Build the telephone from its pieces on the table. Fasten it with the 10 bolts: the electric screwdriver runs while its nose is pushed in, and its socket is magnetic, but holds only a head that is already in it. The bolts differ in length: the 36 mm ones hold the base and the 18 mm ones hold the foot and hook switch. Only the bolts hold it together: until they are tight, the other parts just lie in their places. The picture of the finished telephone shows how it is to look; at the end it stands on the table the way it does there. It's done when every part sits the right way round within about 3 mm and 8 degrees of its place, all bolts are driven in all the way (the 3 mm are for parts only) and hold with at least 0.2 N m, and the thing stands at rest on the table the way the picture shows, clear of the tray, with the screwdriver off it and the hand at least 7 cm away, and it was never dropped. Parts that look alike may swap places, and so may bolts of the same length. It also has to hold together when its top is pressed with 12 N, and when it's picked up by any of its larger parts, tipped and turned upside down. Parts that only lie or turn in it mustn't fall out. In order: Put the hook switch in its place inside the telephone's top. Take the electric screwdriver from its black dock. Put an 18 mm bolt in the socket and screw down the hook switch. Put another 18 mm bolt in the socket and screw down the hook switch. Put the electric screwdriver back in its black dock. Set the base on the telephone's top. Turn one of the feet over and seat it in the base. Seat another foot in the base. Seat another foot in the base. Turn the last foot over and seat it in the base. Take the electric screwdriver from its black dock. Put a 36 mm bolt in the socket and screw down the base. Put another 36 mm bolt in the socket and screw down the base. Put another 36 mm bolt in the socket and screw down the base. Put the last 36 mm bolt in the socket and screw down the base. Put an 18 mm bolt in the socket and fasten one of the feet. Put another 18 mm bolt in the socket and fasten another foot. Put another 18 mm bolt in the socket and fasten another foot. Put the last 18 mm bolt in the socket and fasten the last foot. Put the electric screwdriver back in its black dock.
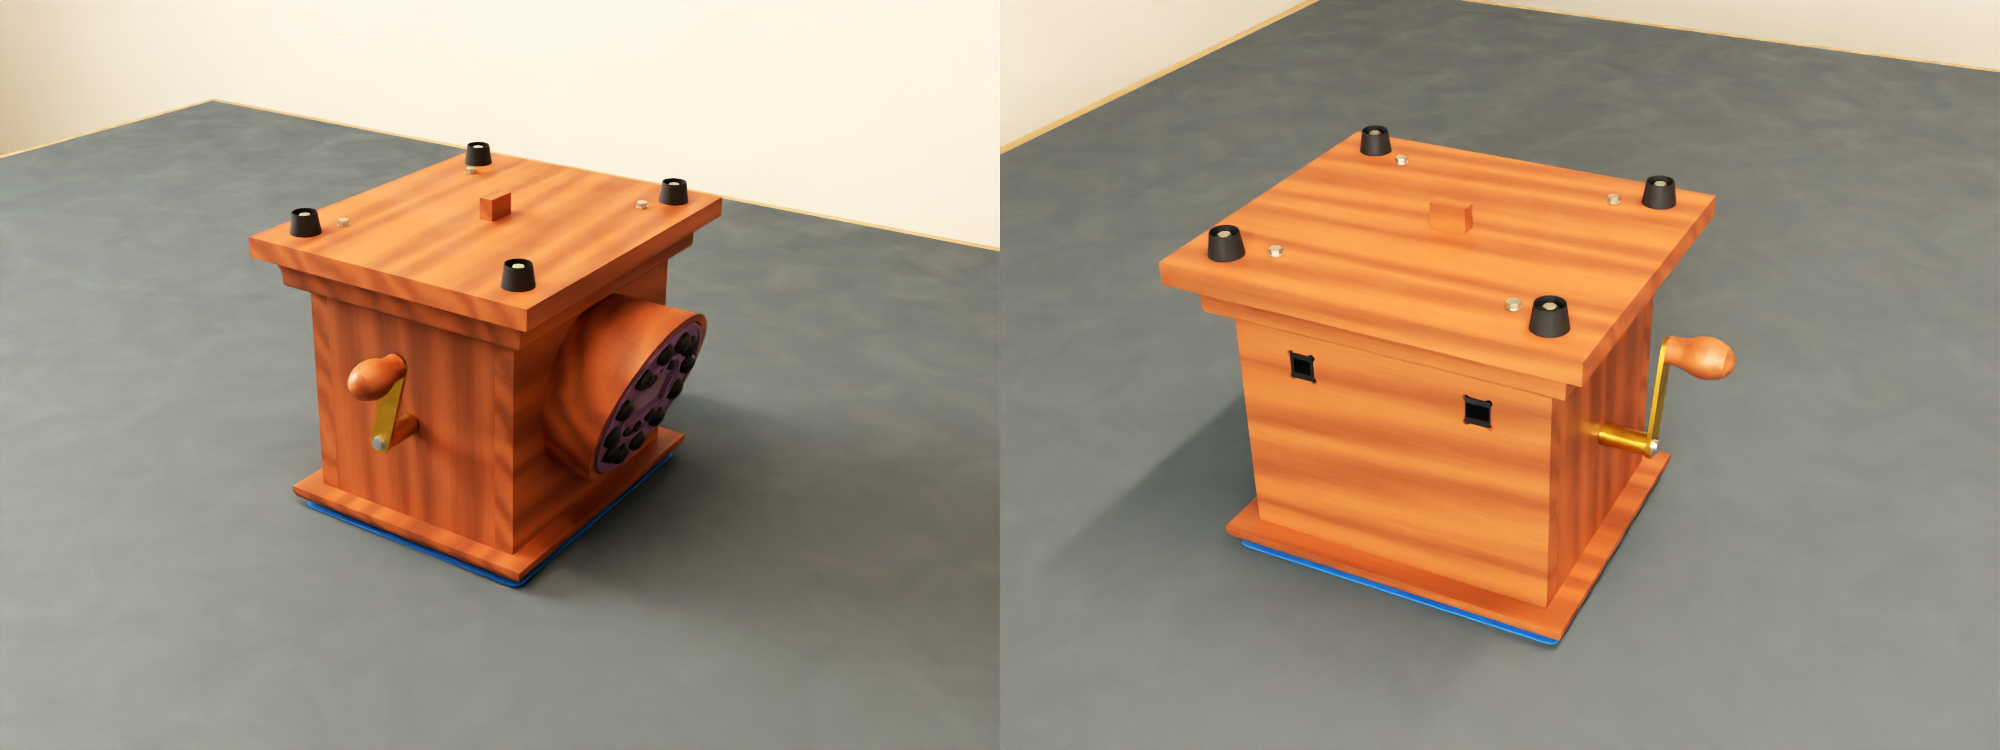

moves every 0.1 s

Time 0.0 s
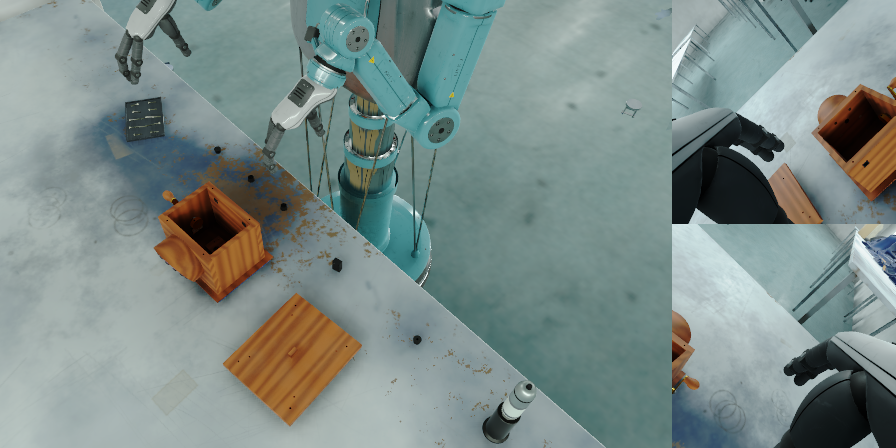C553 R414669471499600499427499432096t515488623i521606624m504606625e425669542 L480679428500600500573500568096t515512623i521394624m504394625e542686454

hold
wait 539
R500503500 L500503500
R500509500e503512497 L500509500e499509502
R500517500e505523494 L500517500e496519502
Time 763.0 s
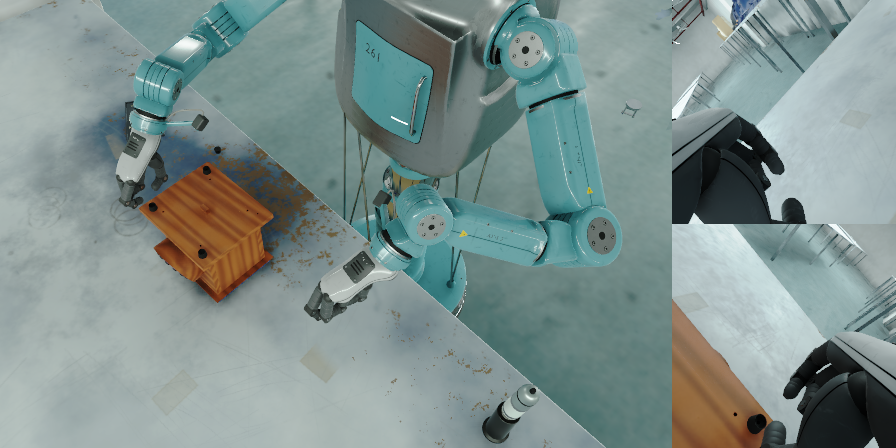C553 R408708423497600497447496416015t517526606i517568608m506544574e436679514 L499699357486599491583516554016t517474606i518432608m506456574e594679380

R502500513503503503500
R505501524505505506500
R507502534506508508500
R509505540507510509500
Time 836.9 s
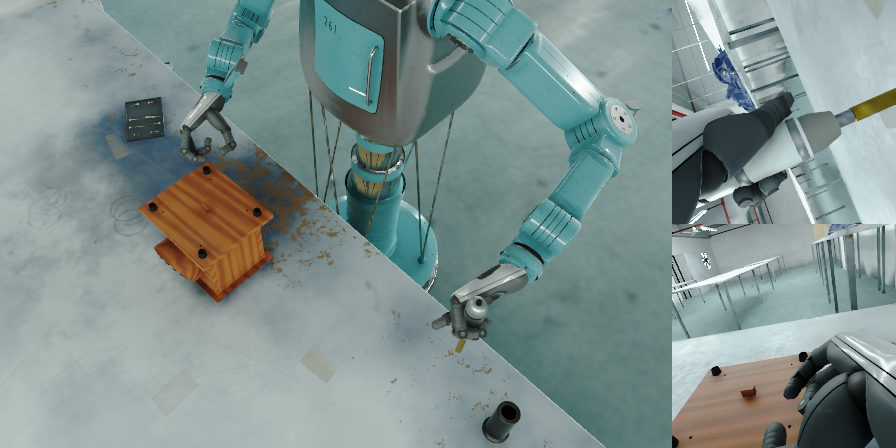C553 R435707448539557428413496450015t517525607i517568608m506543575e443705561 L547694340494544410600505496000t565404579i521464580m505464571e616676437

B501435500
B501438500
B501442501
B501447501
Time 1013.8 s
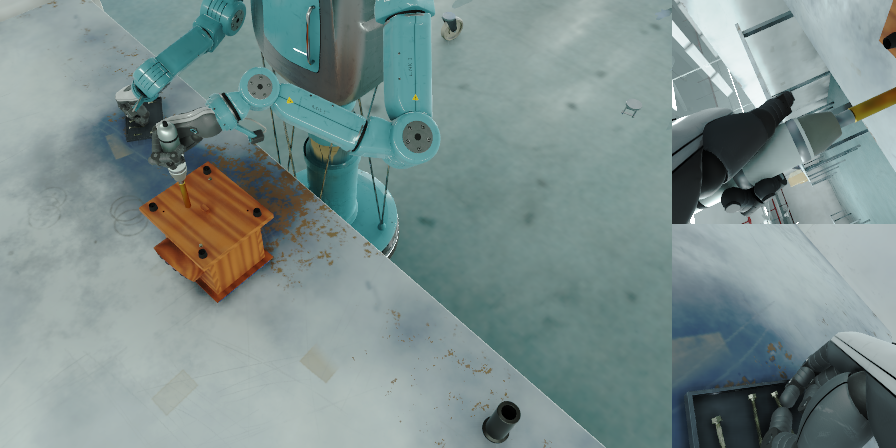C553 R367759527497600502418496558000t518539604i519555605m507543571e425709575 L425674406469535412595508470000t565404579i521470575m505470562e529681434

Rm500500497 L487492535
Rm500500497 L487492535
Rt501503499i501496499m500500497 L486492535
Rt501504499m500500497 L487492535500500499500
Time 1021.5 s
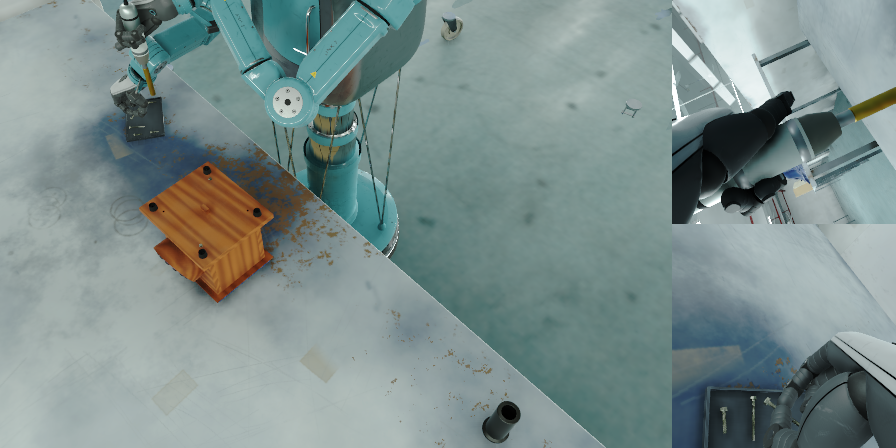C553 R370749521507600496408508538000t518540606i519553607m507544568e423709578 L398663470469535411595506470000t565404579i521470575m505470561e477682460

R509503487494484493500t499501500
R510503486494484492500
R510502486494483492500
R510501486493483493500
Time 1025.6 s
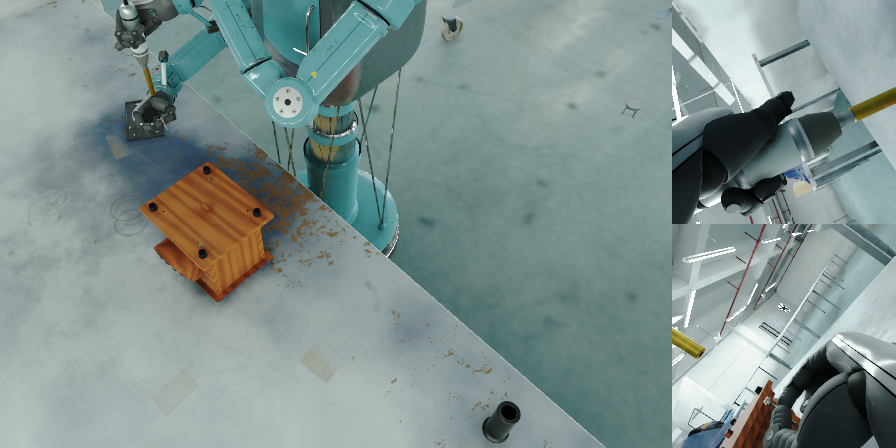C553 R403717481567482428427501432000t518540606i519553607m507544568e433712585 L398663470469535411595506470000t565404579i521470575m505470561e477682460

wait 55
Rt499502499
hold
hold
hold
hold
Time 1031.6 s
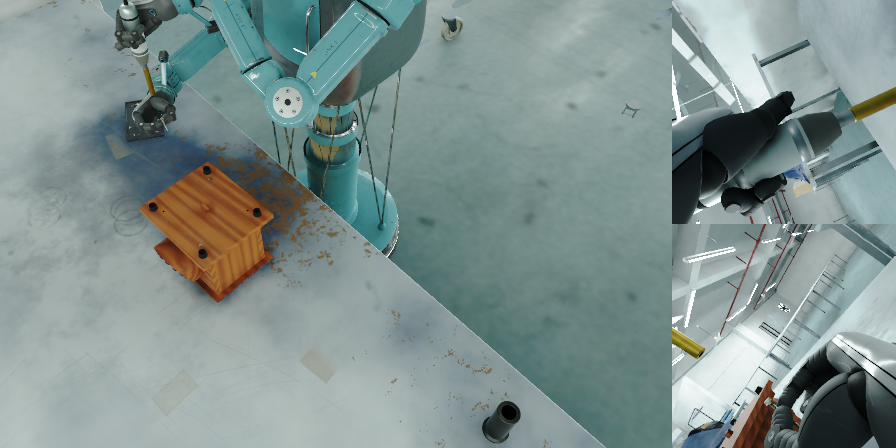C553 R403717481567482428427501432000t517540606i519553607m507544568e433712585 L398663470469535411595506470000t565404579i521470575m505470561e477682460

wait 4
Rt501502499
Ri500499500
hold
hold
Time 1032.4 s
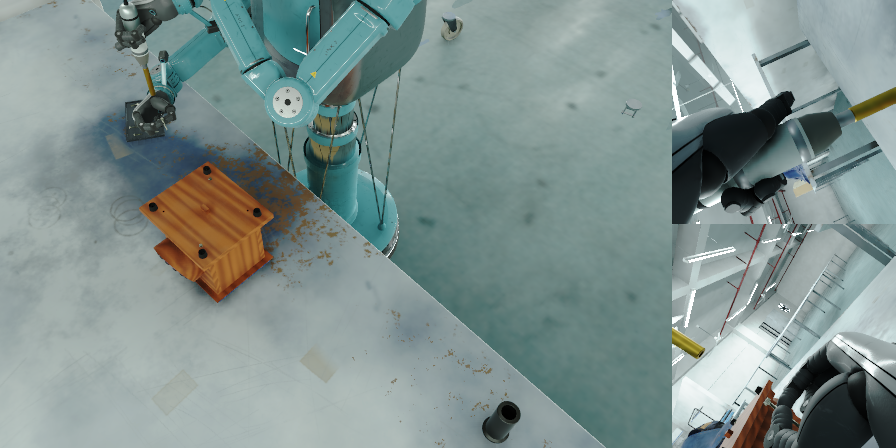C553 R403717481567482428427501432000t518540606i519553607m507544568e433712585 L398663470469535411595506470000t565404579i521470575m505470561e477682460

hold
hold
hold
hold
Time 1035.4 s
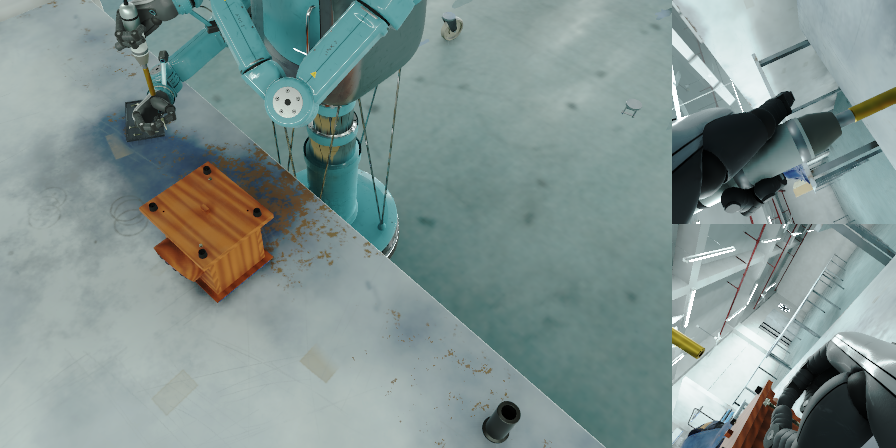C553 R403717481567482428427501432000t518540606i519553607m507544568e433712585 L398663470469535411595506470000t565404579i521470575m505470561e477682460

hold
hold
hold
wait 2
R500498501
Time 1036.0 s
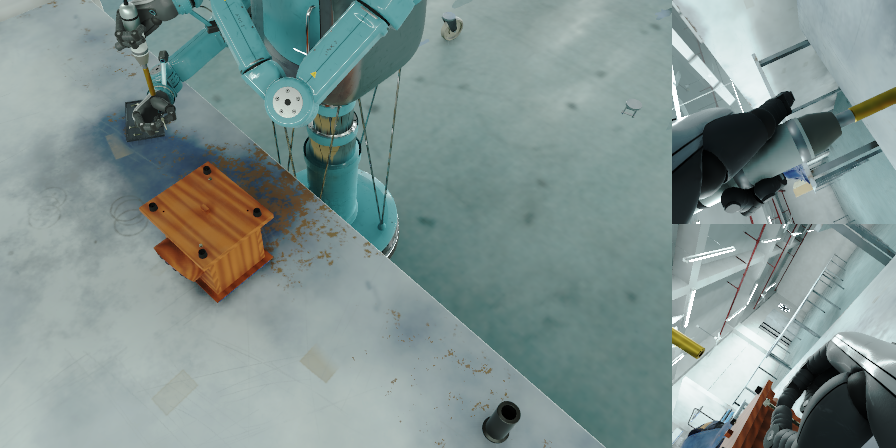C553 R403717481567482428427501432000t518540606i519553607m507544568e433712585 L398663470469535411595506470000t565404579i521470575m505470561e477682460

R499494501499500501500e494499506
R499489501499500502500
R498483501498501502500e491498510
R499479502497501503500
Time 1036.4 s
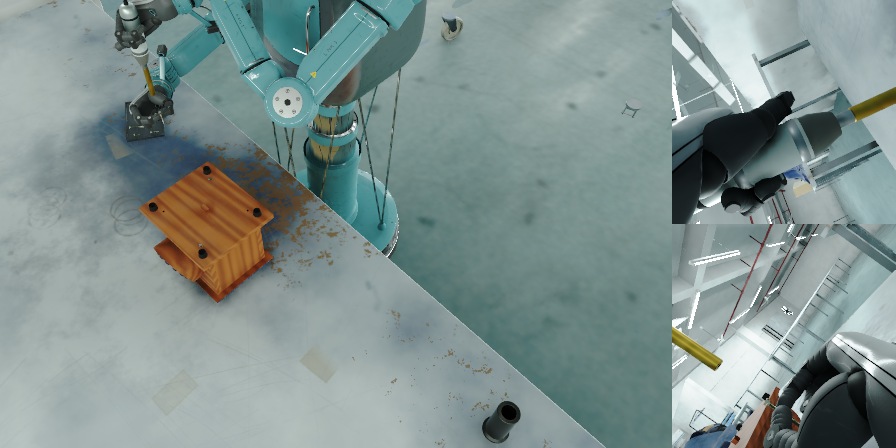C553 R403713481567482428427499432000t518540606i519553607m507544568e431711588 L398663470469535411595506470000t565404579i521470575m505470561e477682460

R498477502497501503500
R498479502498501502500
R499483502
R500487501499500501500
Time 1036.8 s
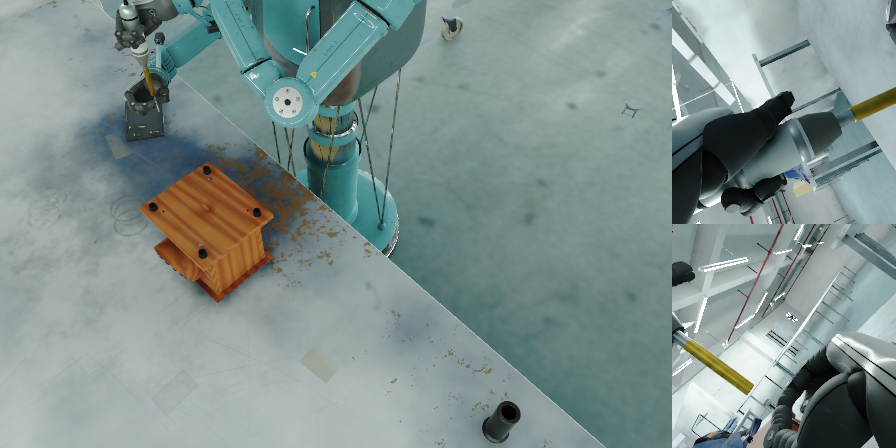C553 R402704482567482428426494433000t518540606i519553607m507544568e429711591 L398663470469535411595507470000t565404579i521470575m505470561e477682460

R500492500e501500499
R499496500
R500498500
R500499500
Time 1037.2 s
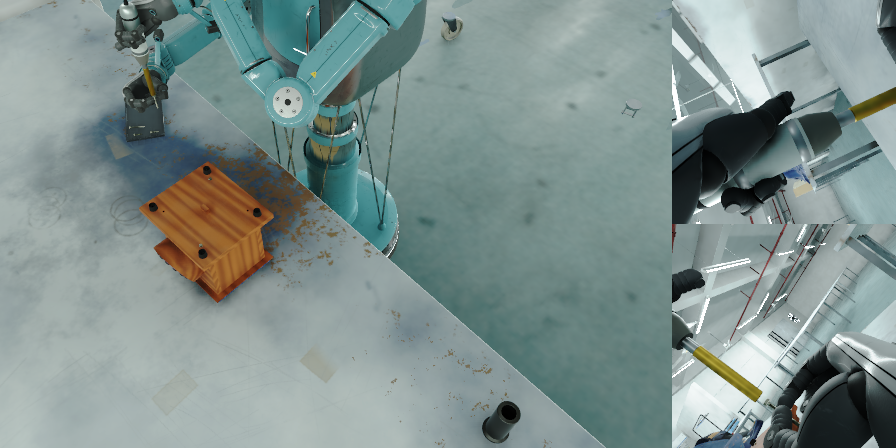C553 R402702482567482428426493433000t518540606i519553607m507544568e429711591 L398663470469535411595506470000t565404579i521470575m505470561e477682460

hold
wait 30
Rt500501500
hold
hold
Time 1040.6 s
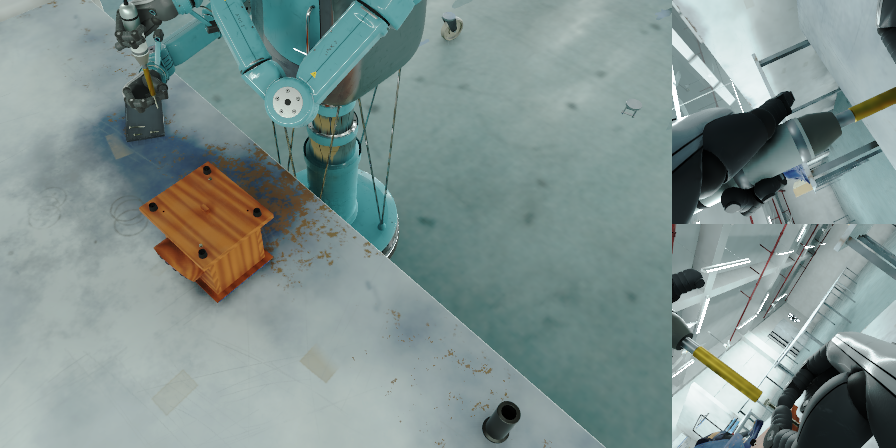C553 R402702482567482428426493433000t518540606i519553607m507544568e429711591 L398663470469535411595506470000t565404579i521470575m505470561e477682460

hold
Rt500502499
hold
hold
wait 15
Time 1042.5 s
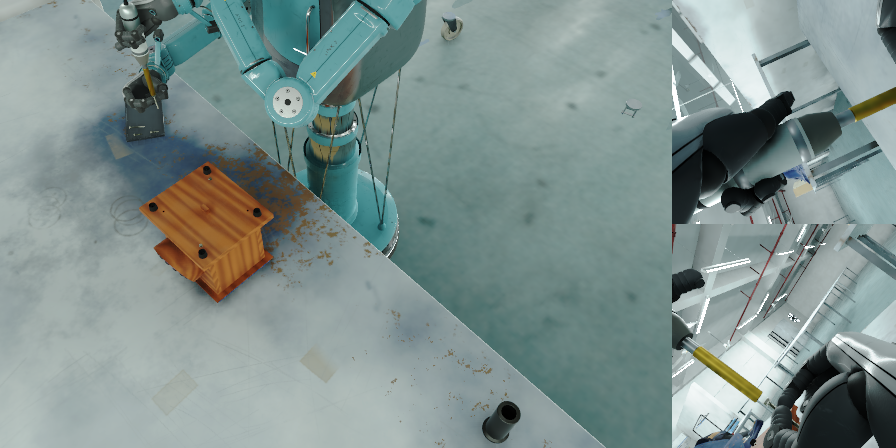C553 R402702482567482428426493433000t518540606i519553607m507544568e429711591 L398663470469535411595506470000t565404579i521470575m505470561e477682460

R500500500500502500500
R501500499499504500500
R502499499499507500500e509502503
R502498498499511500500
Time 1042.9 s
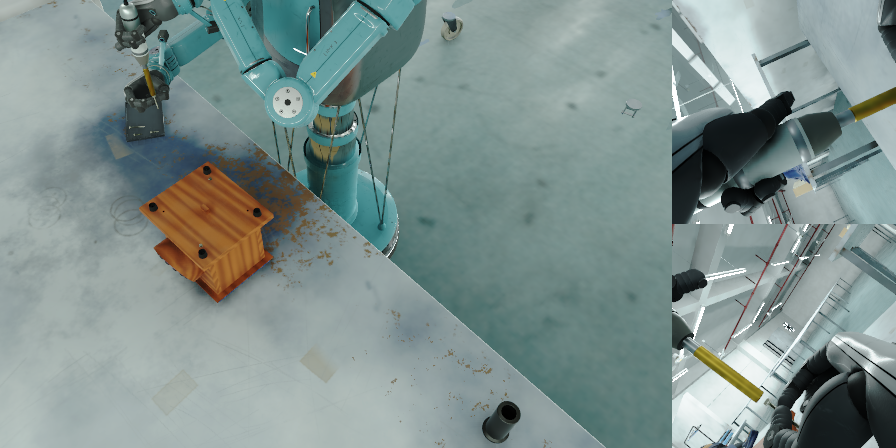C553 R402702482561481423421493439000t518540606i519553607m507544568e432711591 L398663470469535411595506470000t565404579i521470575m505470561e477682460

R502497499499511500500
R501496499498508500500
hold
R500498500500500500500
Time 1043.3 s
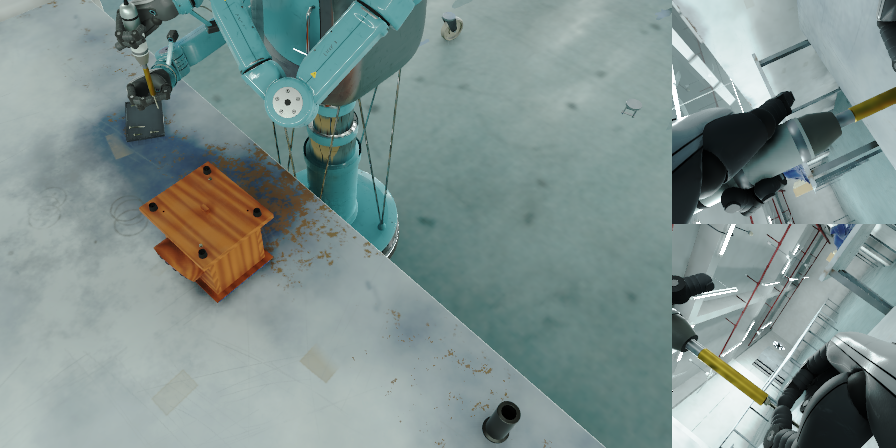C553 R402701481554480418416492447000t518540606i519553607m507544568e438712591 L398663470469535411595507470000t565404579i521470575m505470561e477682460

R500498500500497500500
R500498500500495500500e488498502
R500500500500495500500
R501500500500497500500
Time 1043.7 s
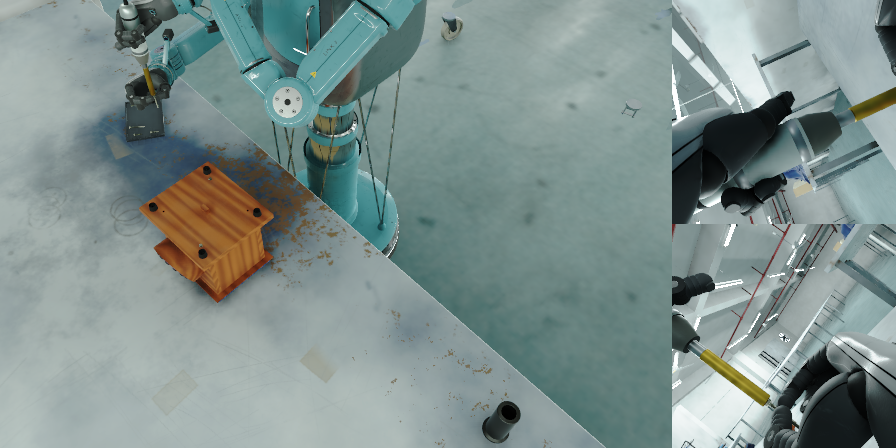C553 R402700481559480421419492442000t517540606i519553607m507544568e434711592 L398663470469535412595507470000t565404579i521470575m505470561e477682460

hold
R501499501500501500500
R500499501500503500500
R499500501500505500500
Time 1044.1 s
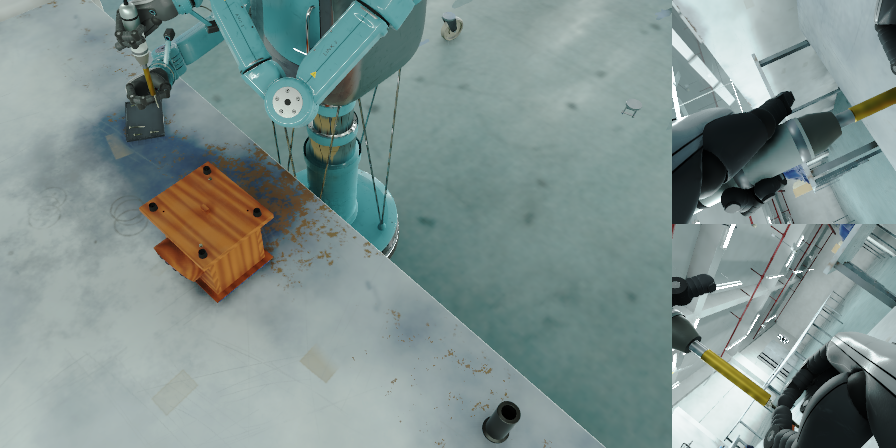C553 R403700481557480420418492444000t517540606i519553607m507544568e435711592 L398663470469535412595506470000t566404579i521470575m505470561e477682460

R499500501500507500500
R500500500500507500500
R500500499500507500500
R500499498500506500500
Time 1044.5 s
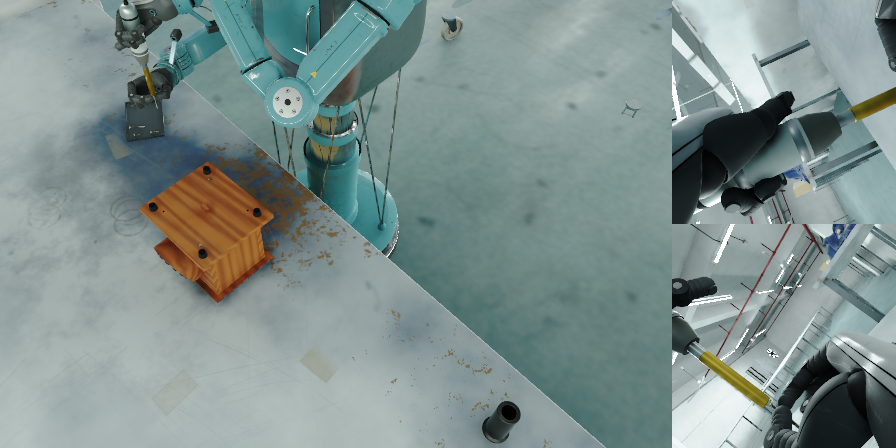C553 R402700481548480415413492452000t517540606i519553607m507544568e440712592 L398663470469535411595506470000t566404579i521470575m505470561e477682460

R501500499
R502500499
hold
R501499500500497500500
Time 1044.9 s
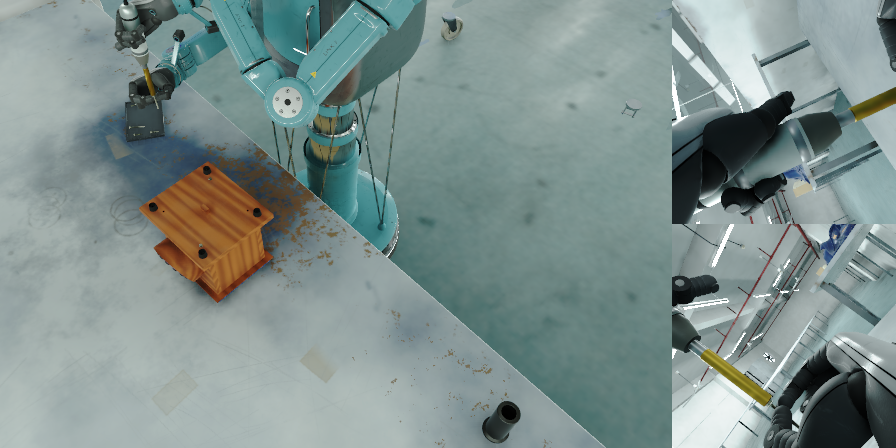C553 R402700481547480414412492454000t517540606i519553607m507544568e442712591 L398663470469535411595506470000t566404579i521470575m505470561e477682460

R501499501500495500500
R500500502500493500500
R499500502500493500500
R498499501500493500500
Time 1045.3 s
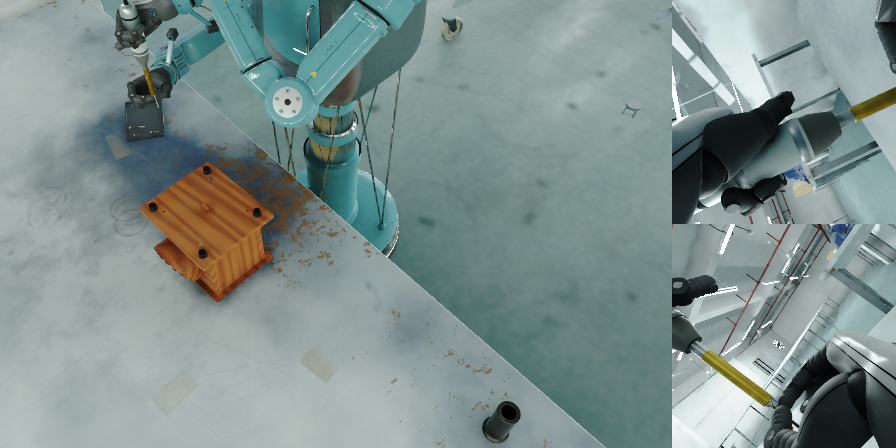C553 R403700481555480419417492445000t517540606i519553607m507544568e437712592 L398663470469535412595506470000t566404579i521470575m505470561e477682460

R498499500500494500500
R499500500500496500500
R499500499
R500500499500501500500
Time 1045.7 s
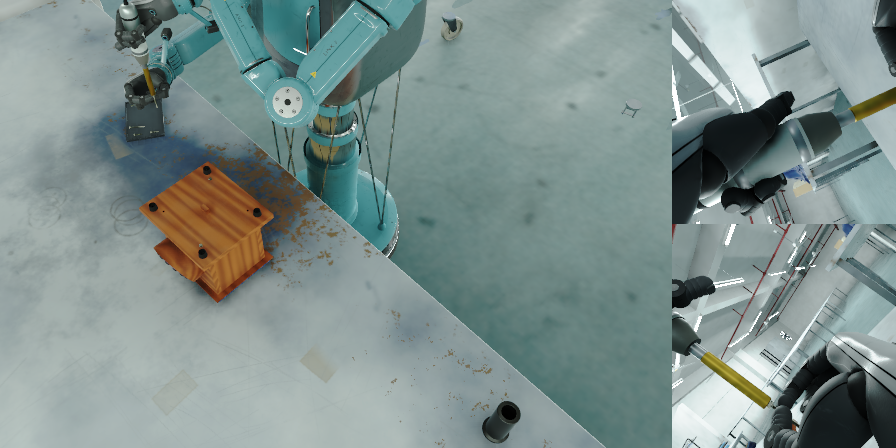C553 R402700481559480422419492441000t517540606i519553607m507544568e433711592 L398663470469535411595507470000t566404579i521470575m505470561e477682460

R501499499500503500500
R501499500500505500500
R501500500500505500500
R501501500500504500500
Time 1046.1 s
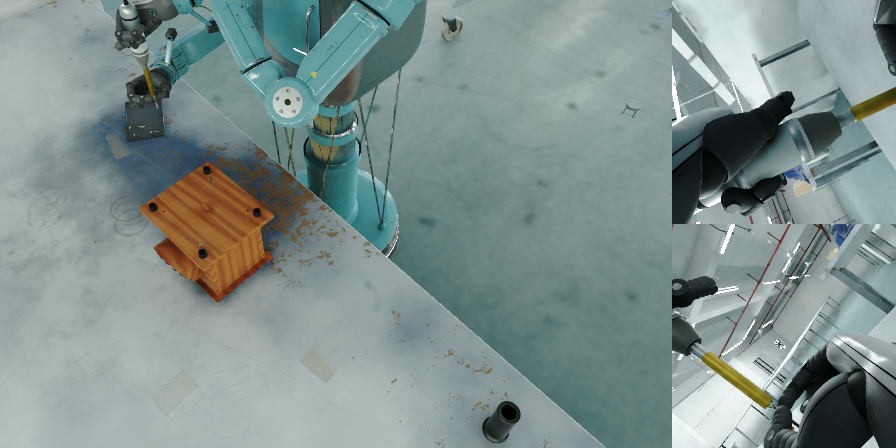C553 R402700481554480418416492446000t517540606i519553607m507544568e437712592 L398663470469535412595506470000t566404579i521470575m505470561e477682460

R501504500
R500505500
R500506500
R500508500
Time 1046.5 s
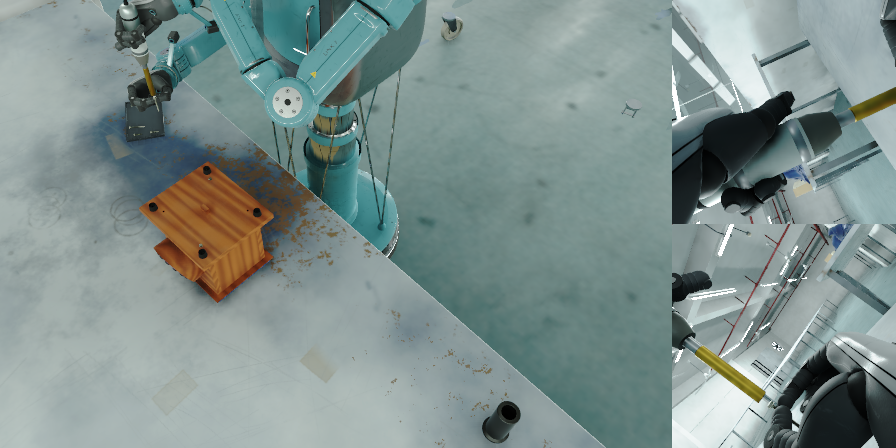C553 R402702481553480418415492447000t517540606i519553607m507544568e439712591 L398663470469535411595506470000t566404579i521470575m505470561e477682460

R500509500
R500510500
R500509500
R500509500
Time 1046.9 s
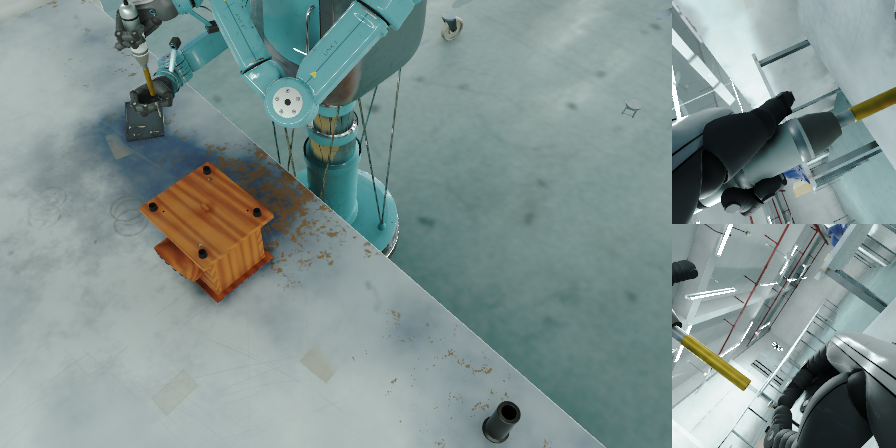C553 R403706481553480418415492447000t517540606i519553607m507544568e440712589 L398663470469535411595506470000t566404579i521470575m505470561e477682460

R500507500
R500505500
R500503500
hold
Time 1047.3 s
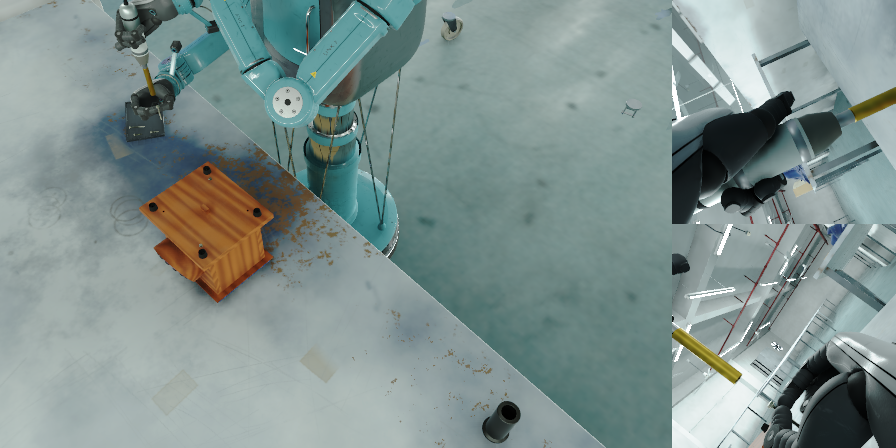C553 R402708481553480418415492447000t517540606i519553607m507544568e441712588 L398663470469535411595506470000t566404579i521470575m505470561e477682460

hold
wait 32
Rt501502499
hold
hold
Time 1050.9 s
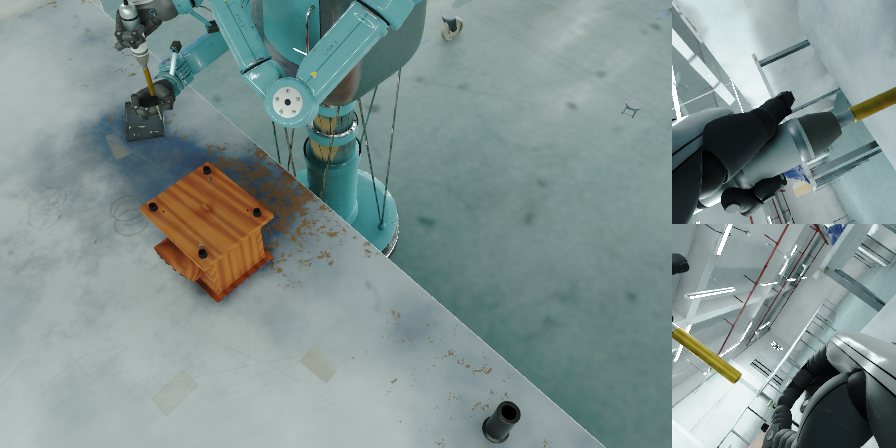C553 R402708481553480418415492447000t518540606i519553607m507544568e441712588 L398663470469535411595506470000t566404579i521470575m505470561e477682460

hold
hold
hold
hold
hold
Rt500502499
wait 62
Re497500502
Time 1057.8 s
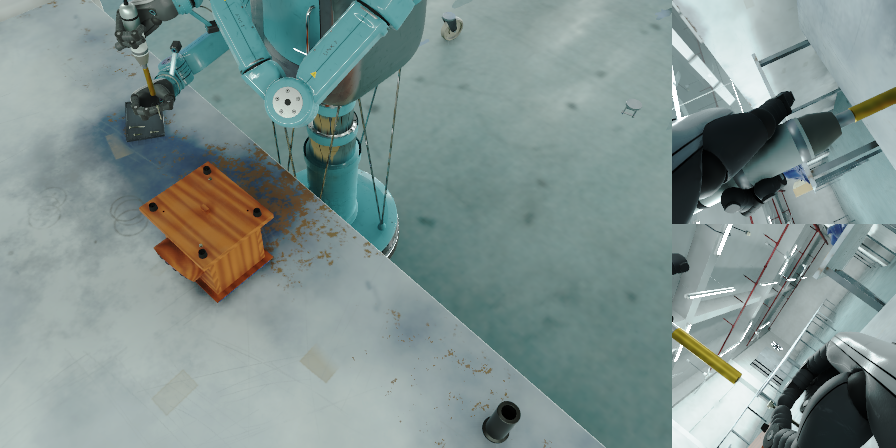C553 R402708481553480418415492447000t518540606i519553607m507544568e441712588 L398663470469535411595506470000t566404579i521470575m505470561e477682460

R500499500t499502499
R499497500e493499505
R499495501500499500500
R499493502500498500500e489498508
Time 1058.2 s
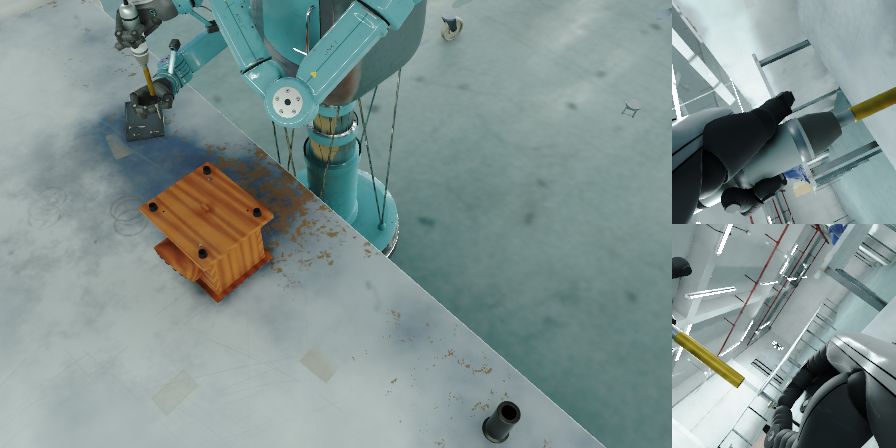C553 R402707481554480418416492447000t517540606i519553608m507544568e438712590 L398663470469535411595507470000t566404579i521470575m505470561e477682460

R500492502500498500500
R499492501500498500500
R499492501500498500500
R499492501
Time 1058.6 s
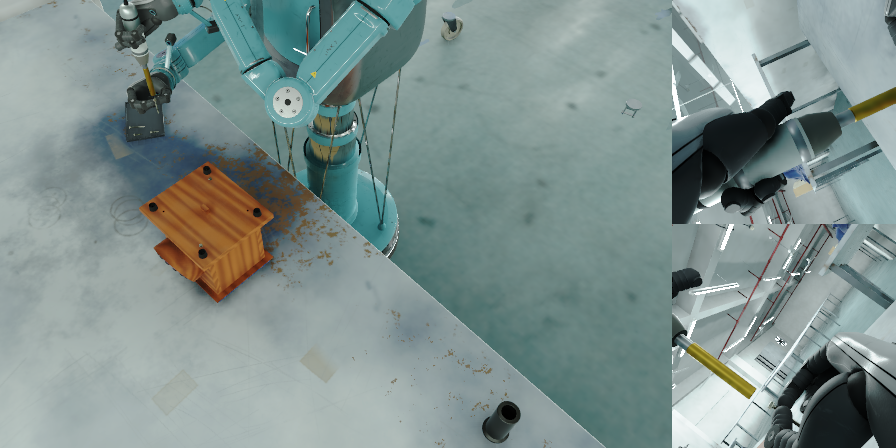C553 R402703482556480420417492444000t517540606i519553608m507544568e435711592 L398663470469535411595506470000t566404579i521470575m505470561e477682460

R499493501500499500500
R500495501
R500497501
R500499500500499500500
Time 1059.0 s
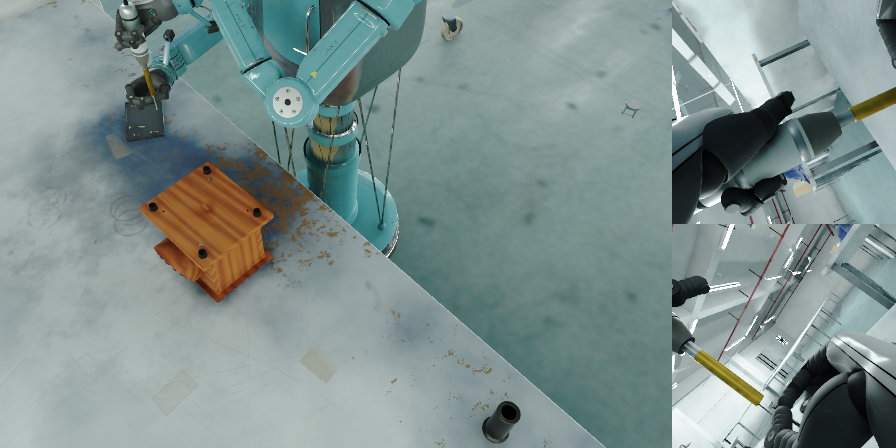C553 R402701482557480420418492444000t517540606i519553608m507544568e433711593 L398663470469535411595506470000t566404579i521470575m505470561e477682460

R500500500
hold
Rt501502499
hold
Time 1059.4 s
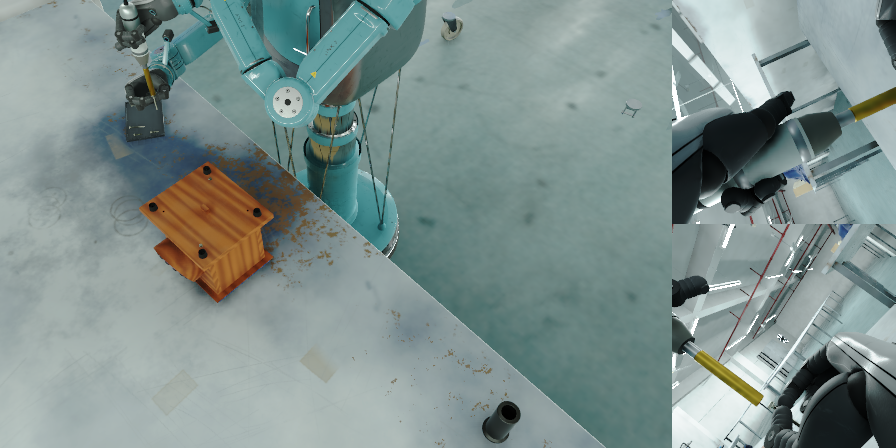C553 R402701482557480421418492443000t517540606i519553608m507544568e433711593 L398663470469535411595506470000t566404579i521470575m505470561e477682460

hold
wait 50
R500499499500501500500
R501499499
R502498498500501500500
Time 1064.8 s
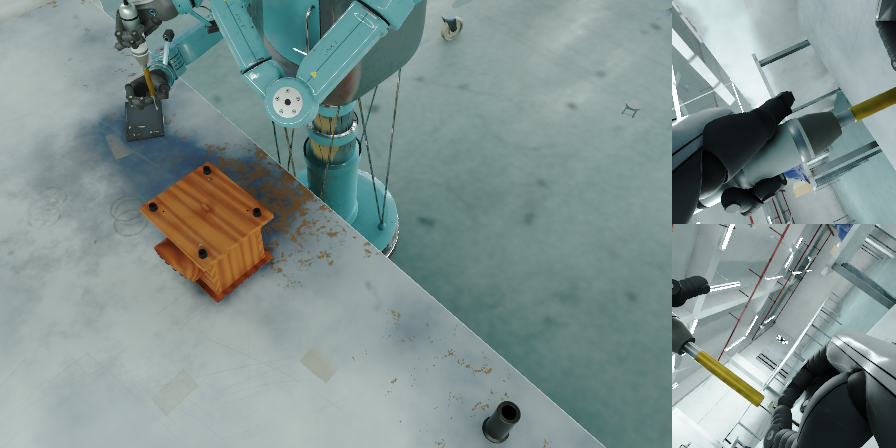C553 R402701482557480420418492444000t518540606i519553608m507544568e433711593 L398663470469535411595506470000t566404579i521470575m505470561e477682460

R502497497500501500500
R502496498
R502496499
hold
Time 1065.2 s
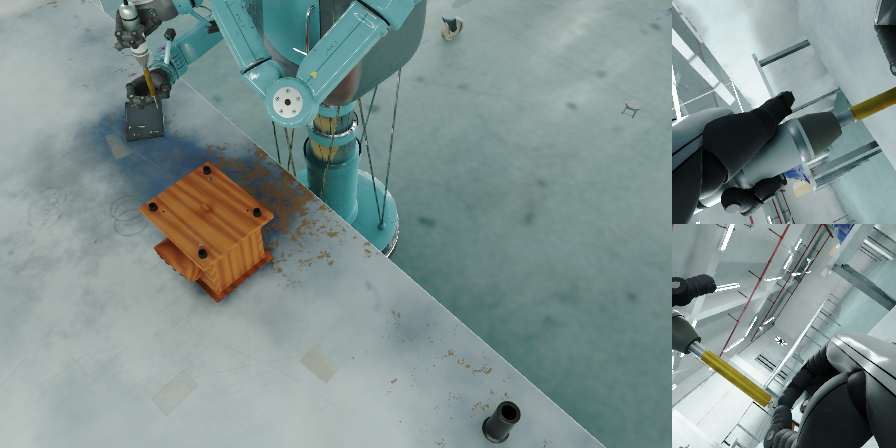C553 R403700481556480420417492444000t518540606i519553608m507544568e433711593 L398663470469535411595506470000t566404579i521470575m505470561e477682460

R500498499500498500500
R499499499500496500500
R499499500500495500500
R500500500500496500500
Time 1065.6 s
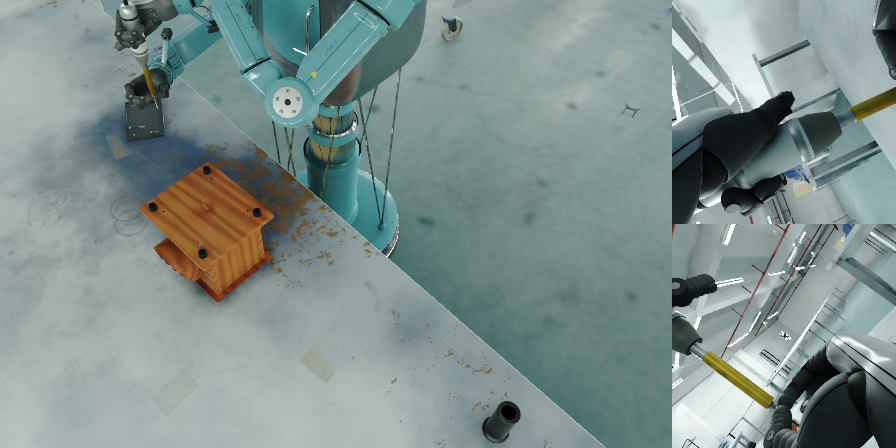C553 R403699481560480422420492441000t518540606i519553608m507544568e431711593 L398663470469535411595506470000t566404579i521470575m505470561e477682460

R500500500500497500500
R501500501500499500500
R500500501500502500500
R500499501500504500500
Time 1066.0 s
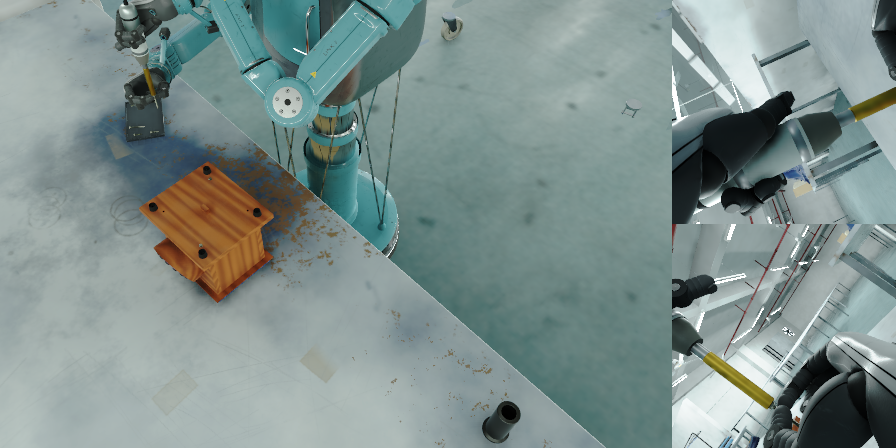C553 R403699481561480423421492440000t518540606i519553608m507544568e430710593 L398663470469535412595506470000t566404579i521470575m505470561e477682460

R500499501500505500500
R500499500500507500500e509502502
R500500500500507500500
R500500499500506500500
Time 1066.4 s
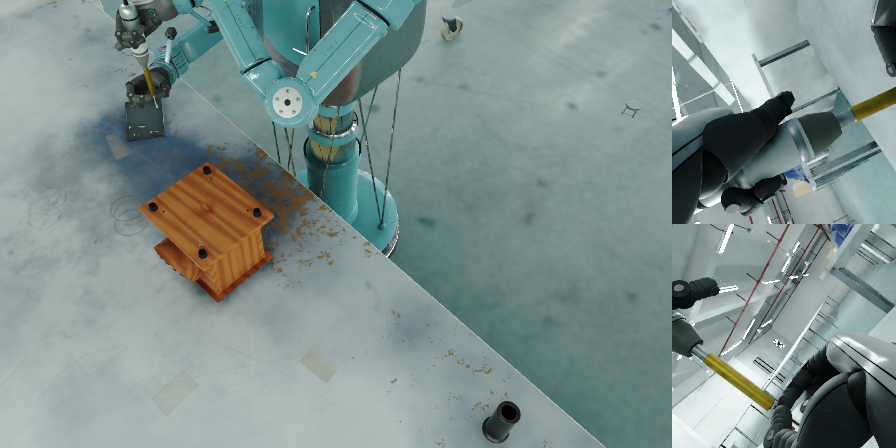C553 R402699481554480418416492447000t518540606i519553608m507544568e434711594 L398663470469535412595506470000t566404579i521470575m505470561e477682460

R500499499500505500500
R501500499500504500500
hold
R501500500500499500500
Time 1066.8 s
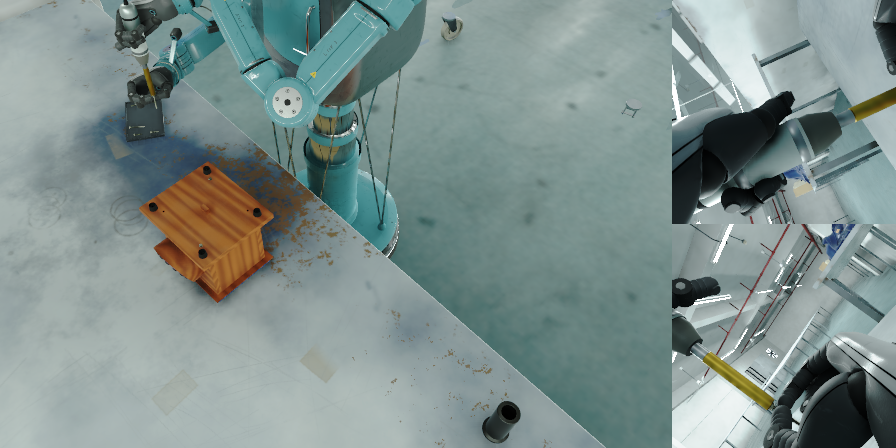C553 R402699480549480415413492451000t518540606i519553608m507544568e437712594 L398663470469535411595506470000t566404579i521470575m505470561e477682460

R501499500500497500500
R501499501500495500500
R500499502500493500500
R499500501500493500500
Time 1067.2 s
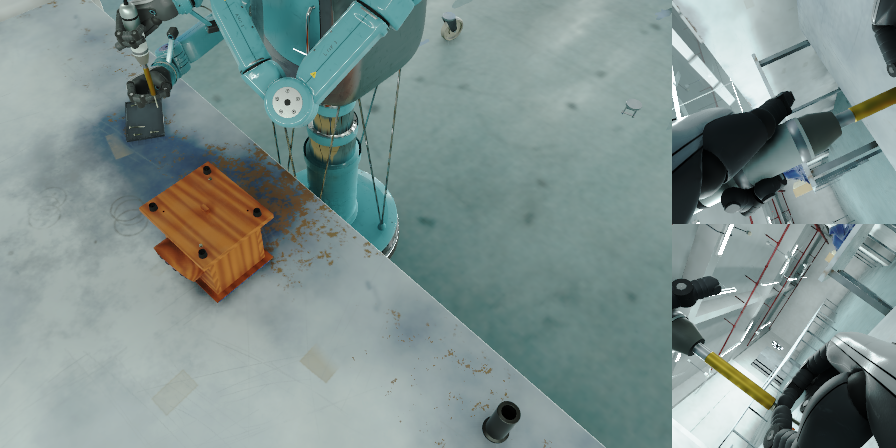C553 R403699481555480419416492446000t518540606i519553608m507544568e433711594 L398663470469535412595506470000t566404579i521470575m505470561e477682460

R499500500500493500500
R499500500500494500500
R499500500500496500500
R499499500
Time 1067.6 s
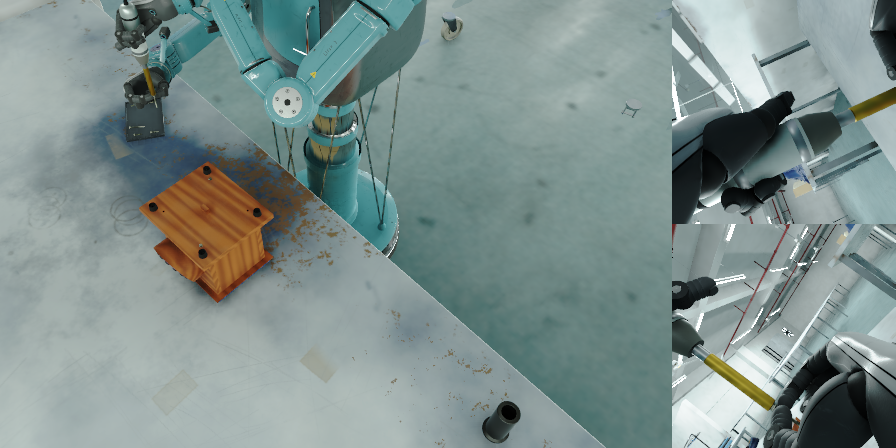C553 R402699481561480423421492439000t518540606i519553608m507544568e429710594 L398663470469535412595506470000t566404579i521470575m505470561e477682460

hold
R500500500500503500500
R501500500500505500500
R501500500500505500500
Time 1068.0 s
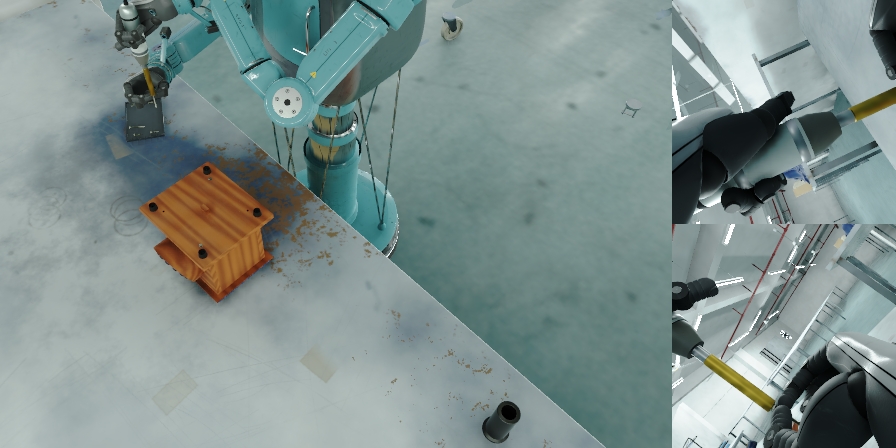C553 R402699481559480422420492441000t518540606i519553608m507544568e430711594 L398663470469535412595507470000t566404579i521470575m505470561e477682460

R501501500500504501500
R500503500t500501499
R500504500500501500500
R500506500
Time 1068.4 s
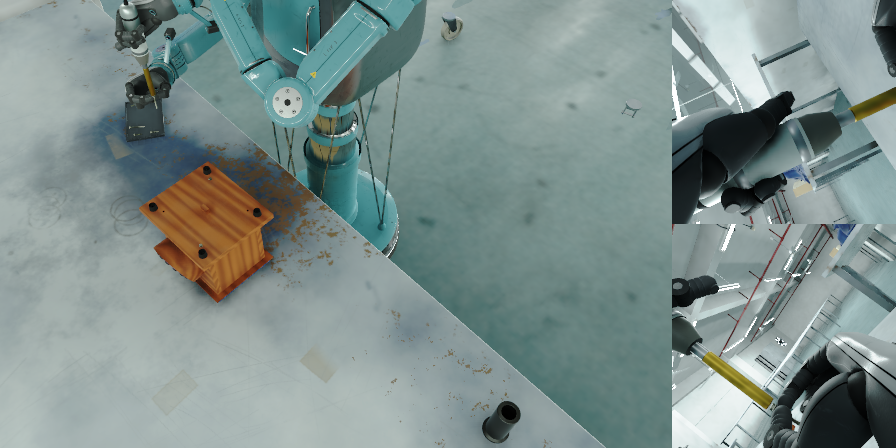C553 R402700481556480419417492445000t518540606i519553607m507544568e433711593 L398663470469535411595506470000t566404579i521470575m505470561e477682460

R501507500
R501508500
R500509500
R500510500
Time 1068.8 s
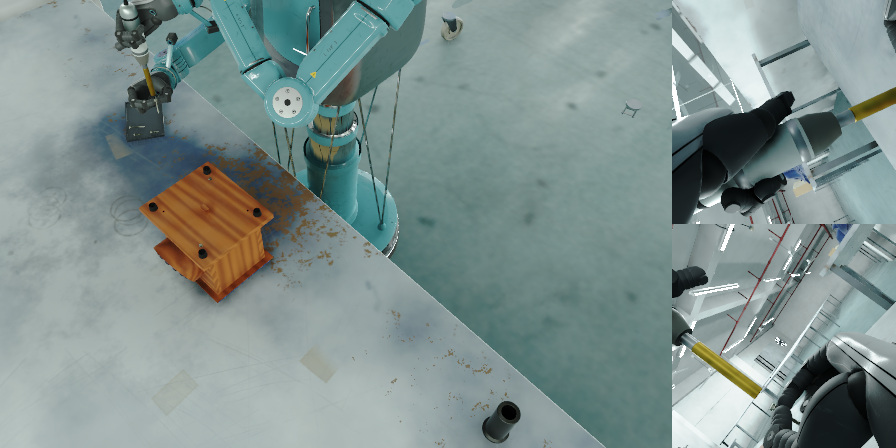C553 R403703481556480419417492445000t518540606i519553607m507544568e435712592 L398663470469535411595506470000t566404579i521470575m505470561e477682460

R500509500
R500509500
R499508500
R500506500
